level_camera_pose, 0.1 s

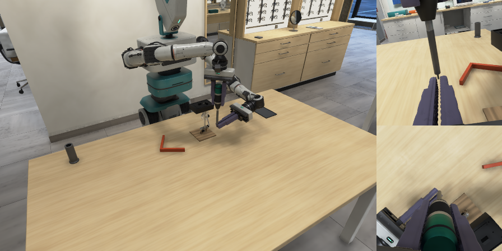R 128 515 1031, 0 100 0, -93 0 36, 34. L 139 645 1035, -85 25 -47, -49 0 87, 5. Base. Camera 784, -2 53 85, 100 3 0
R532629508500600500407500536034 L535661509415525453451500587005 B500500500

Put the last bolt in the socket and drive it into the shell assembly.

R532627508500600499407500536024 L535661509415525453451500587008
